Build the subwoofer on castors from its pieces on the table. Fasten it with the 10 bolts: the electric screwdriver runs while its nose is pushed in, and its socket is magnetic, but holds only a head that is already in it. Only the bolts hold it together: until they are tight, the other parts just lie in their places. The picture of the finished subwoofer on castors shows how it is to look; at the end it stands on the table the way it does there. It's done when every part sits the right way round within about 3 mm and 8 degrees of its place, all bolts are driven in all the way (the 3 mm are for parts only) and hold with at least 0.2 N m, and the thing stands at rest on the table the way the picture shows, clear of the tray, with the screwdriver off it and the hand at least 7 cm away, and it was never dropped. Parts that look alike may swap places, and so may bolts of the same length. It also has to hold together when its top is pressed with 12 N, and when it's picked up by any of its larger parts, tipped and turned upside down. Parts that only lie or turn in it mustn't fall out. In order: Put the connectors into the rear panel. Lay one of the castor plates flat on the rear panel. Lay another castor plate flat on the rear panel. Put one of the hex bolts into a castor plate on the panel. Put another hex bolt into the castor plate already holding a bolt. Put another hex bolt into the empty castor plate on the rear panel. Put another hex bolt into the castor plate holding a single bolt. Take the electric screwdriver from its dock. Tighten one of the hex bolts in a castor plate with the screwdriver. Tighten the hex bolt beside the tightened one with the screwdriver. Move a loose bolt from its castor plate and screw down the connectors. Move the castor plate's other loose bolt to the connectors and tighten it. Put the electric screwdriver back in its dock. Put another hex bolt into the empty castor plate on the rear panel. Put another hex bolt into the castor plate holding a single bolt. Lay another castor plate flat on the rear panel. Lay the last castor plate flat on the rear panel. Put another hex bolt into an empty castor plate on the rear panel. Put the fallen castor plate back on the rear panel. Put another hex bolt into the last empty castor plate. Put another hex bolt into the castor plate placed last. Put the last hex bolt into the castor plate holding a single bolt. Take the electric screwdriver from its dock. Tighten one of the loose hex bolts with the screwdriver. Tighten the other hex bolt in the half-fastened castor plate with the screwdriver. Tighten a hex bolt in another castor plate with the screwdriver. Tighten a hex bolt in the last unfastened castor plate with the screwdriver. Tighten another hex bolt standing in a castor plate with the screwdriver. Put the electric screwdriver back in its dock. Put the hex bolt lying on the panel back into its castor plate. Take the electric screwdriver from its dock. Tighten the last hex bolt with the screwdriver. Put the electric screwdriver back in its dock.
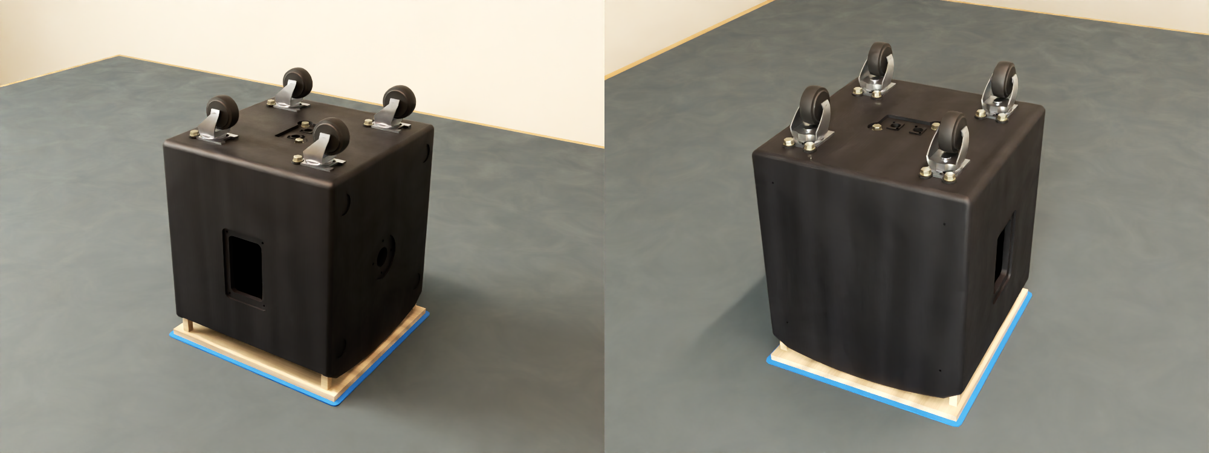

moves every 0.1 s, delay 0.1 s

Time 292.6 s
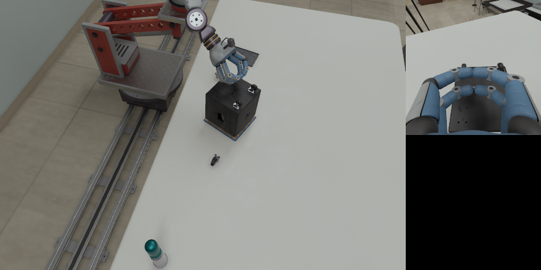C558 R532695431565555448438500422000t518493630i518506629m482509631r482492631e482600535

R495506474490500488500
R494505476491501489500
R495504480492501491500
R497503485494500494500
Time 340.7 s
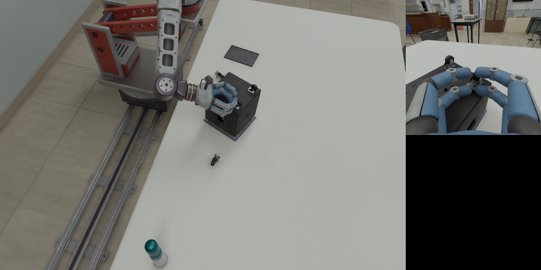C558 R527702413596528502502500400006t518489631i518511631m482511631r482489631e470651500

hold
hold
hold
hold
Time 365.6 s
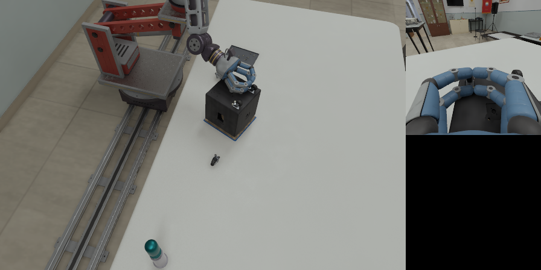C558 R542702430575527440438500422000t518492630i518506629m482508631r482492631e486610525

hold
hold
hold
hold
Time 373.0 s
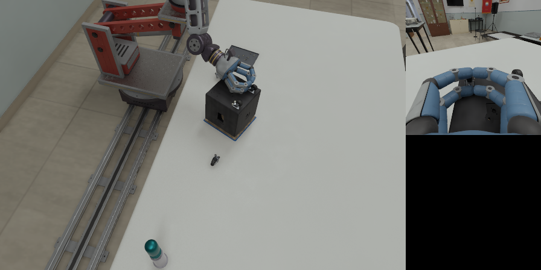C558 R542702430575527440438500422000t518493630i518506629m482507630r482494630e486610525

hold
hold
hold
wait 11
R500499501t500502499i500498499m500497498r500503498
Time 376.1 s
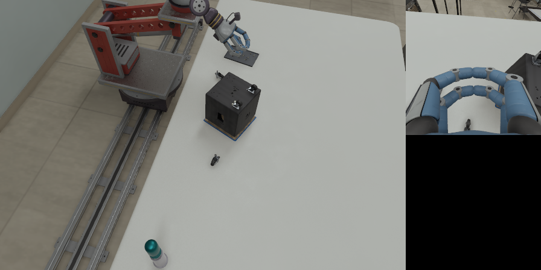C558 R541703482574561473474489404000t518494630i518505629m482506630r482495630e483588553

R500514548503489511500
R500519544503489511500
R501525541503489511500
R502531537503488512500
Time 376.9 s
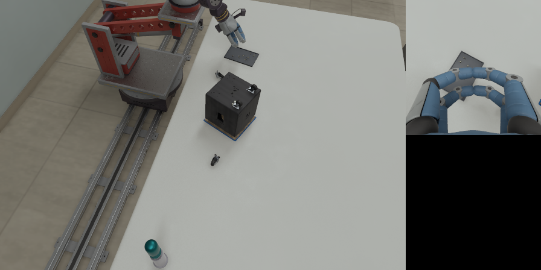C558 R540725518555583499509493401000t518494630i518505629m482506630r482495630e491588557

R501536528502490510500
R501533523502492508500
R501528515502495505500
R501521508501497503500
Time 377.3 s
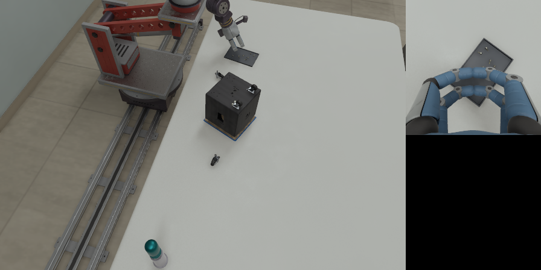C558 R540741530542590508523498403000t518494630i518505629m482506630r482495630e500594550

R501514503
R500508501
R500506500
R500504499
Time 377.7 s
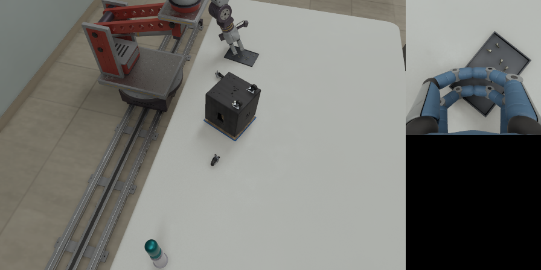C558 R540748532540591510526499403000t518494630i518505629m482506630r482495630e505598545

hold
hold
hold
hold
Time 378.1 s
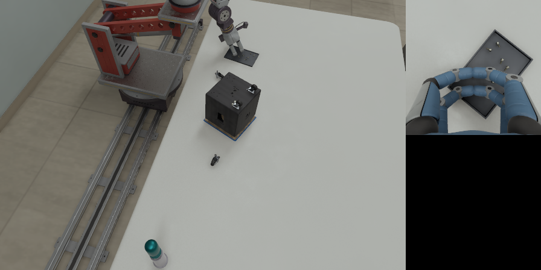C558 R540749532540591510526499403000t518494630i518505629m482506630r482495630e505599544

hold
hold
hold
Rt500501499i500498498m500497498r500503498
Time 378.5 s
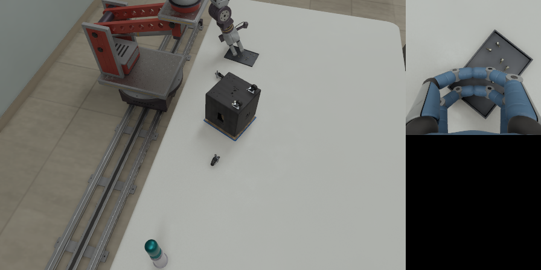C558 R540749532540591510526499403000t518494630i518505629m482506630r482495630e505599544

Rt500498500i500502500m500501500r500499500
Rt500494501i500507501m500505501r500494501
Rt500494501i500508501m500507501r500493501
Rt500495501r500493501
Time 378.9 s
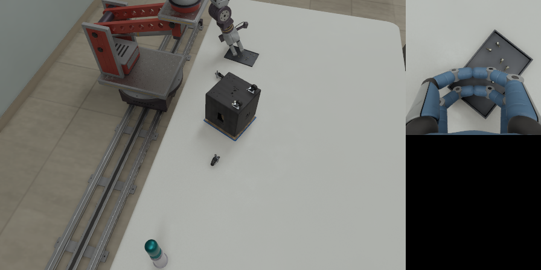C558 R540749532540591510526499403000t518492630i518506630m482507630r482493630e505599544

Rr500496500
hold
hold
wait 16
R501498501
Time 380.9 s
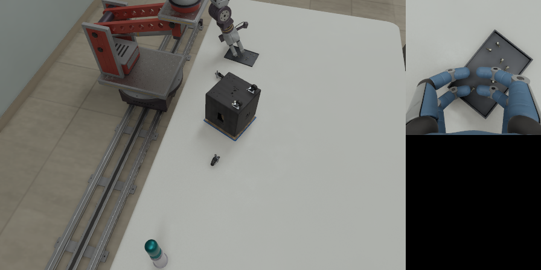C558 R540749532540591510526499403010t518487631i518513630m482513631r482487631e505599544

R501495501
R502489500
R502484499
R501484499
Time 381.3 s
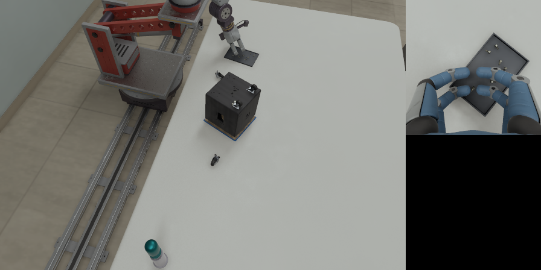C558 R541745532540591510526499403010t518487631i518513630m482513631r482487631e504597546

R500487500
R500492500
hold
hold
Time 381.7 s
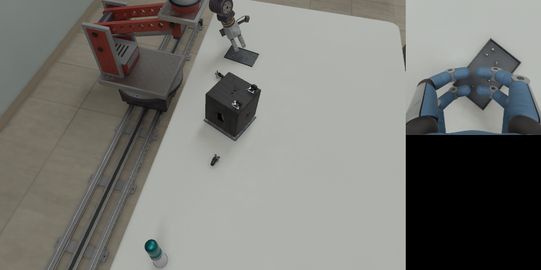C558 R541741532540591510526499403010t518487631i518513630m482513631r482487631e502593551

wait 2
B500501500
B500508500
B499521500
B498537500
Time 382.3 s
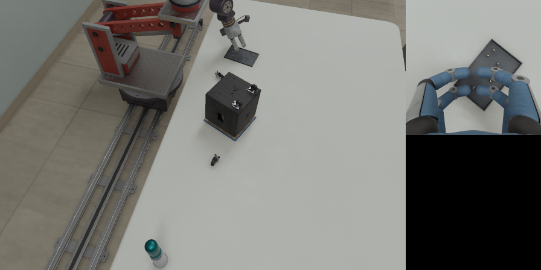C558 R542741534540591510526499403010t518487631i518513630m482513631r482487631e502593552

B499549500
B499556500
B498557499
B498552499
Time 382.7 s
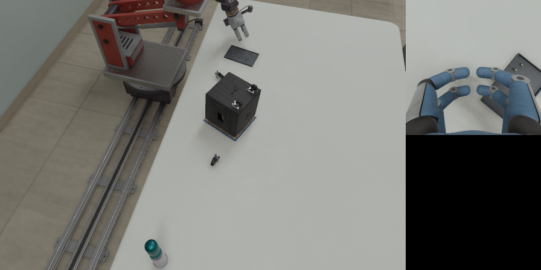C558 R547741554540591510526499403010t518487631i518513630m482513631r482487631e507594570

B499541500
B499526500
B499511500
hold
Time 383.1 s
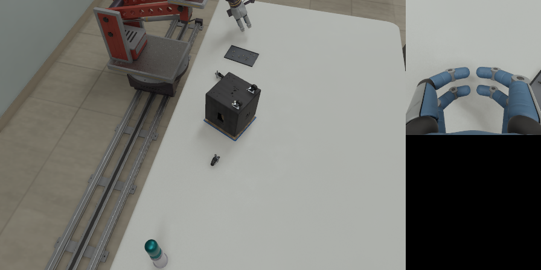C558 R550741568540591510525499403010t518487631i518513630m482513631r482487631e511593587

hold
hold
hold
hold
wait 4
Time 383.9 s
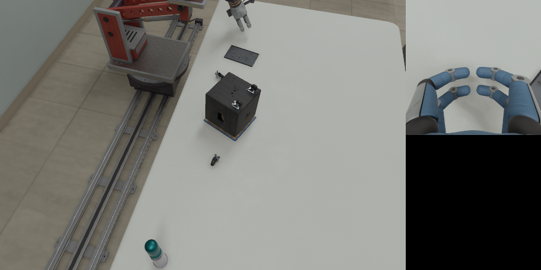C558 R550741568540591510526499403010t518487631i518513630m482513631r482487631e511593587

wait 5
Ri500501500
R500500498499498500500t500496500i500504500m500504500r500496500
R499499495499495500500t500493500i500508500m500508500r500493500
R498498491498489500500t500489501i500510500m500511500r500490500
R498497486496483501500t500489501i500512500m500512500r500489500
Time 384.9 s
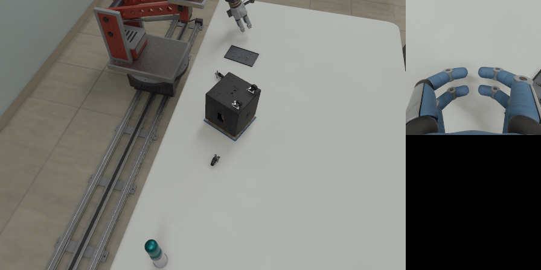C558 R550740567539591511530498405020t518482631i518518630m482518631r482482631e511594587

R499496482495478501500t500489501i500512500m500512500r500488500
R500496478494475501500t500489502i500512503m500512503r500488503
R500496476493471501500t500489507i500512508m500512508r500488508
R499495475493469501500t500489511i500508511m500512512r500492511
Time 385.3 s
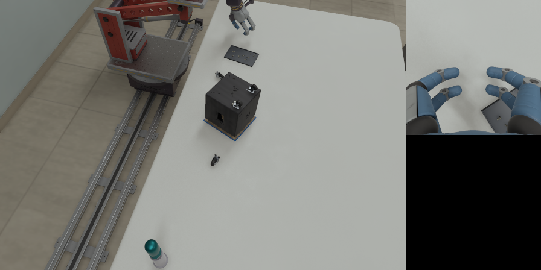C558 R549739559534593516560492420048t518468633i518532632m482532633r482469632e510595585

R499495475493469502500t500491512i500511513m500510512r500489513
R501496476493471502500t500491508i500511509m500509508r500489509
R502497478493472501500t500490504i500512505m500510504r500488505
R501498478494472501500t500489501i500511501m500511501r500489501
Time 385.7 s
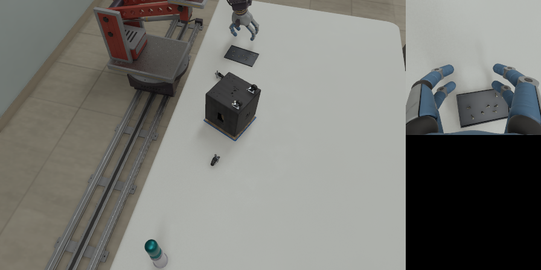C558 R549737549524595519588487454075t518455646i518546646m482546646r482454646e511597582

R501499479494472501500t500489500i500511500m500512500r500488500
R501499479493472501500t500488500i500512500m500512500r500488500
R500499479493472501500t500488500i500512500m500512500r500488500
R500499480493472501500t500487500i500512500m500512500r500488500
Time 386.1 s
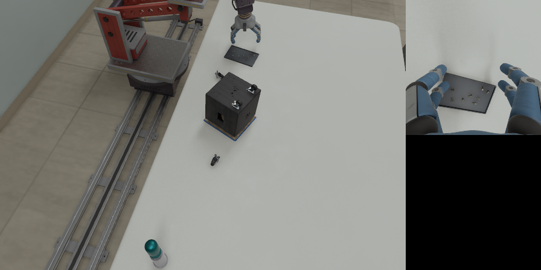C558 R549737540515597518599486495103t518441647i518560647m482560647r482440647e513600579

R501498481493472501500t500489500i500512500m500511500r500489500
R502496483493471501500t500492500i500509500m500509500r500491500
R501497483493470502500
R500497483493469502500t500498500
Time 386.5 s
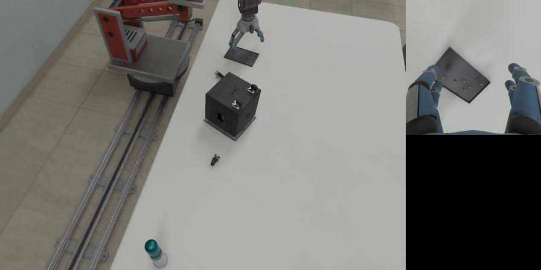C558 R549735532507599513592488537126t518427647i518574646m482574646r482426647e515601578

R499498483493469501500
R498498484493470501500m500499500r500501500
R498499487493474501500
R499499490494478501500
